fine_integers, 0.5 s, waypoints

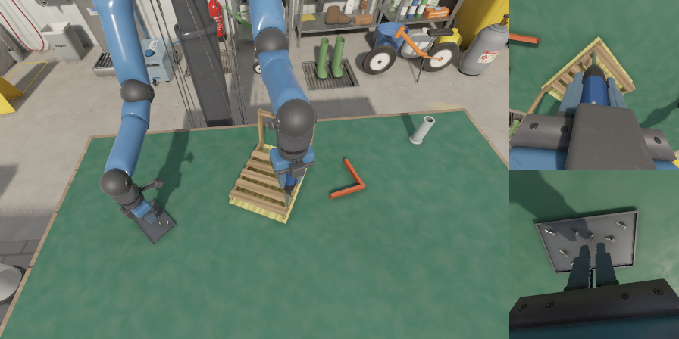R 534 -362 39, 0 1 -100, 87 49 0, 11. L 683 77 239, -1 0 -100, -6 -100 0, 34. Base. Camera 1006 -95 802, -56 14 -81, 33 94 -6
53448,-36222,3949,-15755,-27087,-65,1114,68282,7721,23863,31365,-932,-226,3381,0,0,0

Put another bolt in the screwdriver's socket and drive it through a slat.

53285,-36128,2956,-16026,-26918,-61,1302,67972,7816,23059,31365,-930,-218,2397,-11,-10,-1
